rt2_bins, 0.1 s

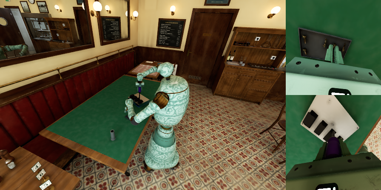R 466 -286 193, -1 0 -100, -87 -50 1, 37. L 440 70 16, 0 0 -100, 96 -29 0, 6. Base. Camera -81 1052 996, 30 -80 -52, -93 -37 4

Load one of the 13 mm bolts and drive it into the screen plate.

0 128 128 128 128 128 128 192 128 128 128 128 128 128 236 128 128 128
